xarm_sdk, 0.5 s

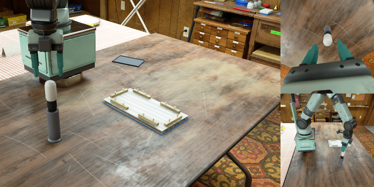R 361 -302 244, 0 0 -100, 64 77 0, 59. Camera 1155 -823 655, -57 68 -46, 75 66 5
arm.set_servo_cartesian([361.3, -302.4, 244.4, 179.9, 0.2, 140.5])
arm.set_gripper_position(535)

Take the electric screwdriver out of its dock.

arm.set_servo_cartesian([361.4, -302.0, 192.9, 179.9, 0.2, 140.5])
